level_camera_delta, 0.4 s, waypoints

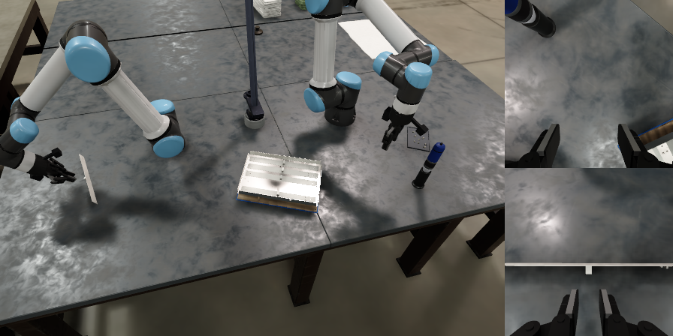R -730 1020 874, 52 81 28, 48 0 -88, 22. L 503 846 896, -1 100 0, -66 -1 -75, 60. Camera 1076, 0 74 67, 100 0 0

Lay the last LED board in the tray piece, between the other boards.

R520527513500502501500 L500500500
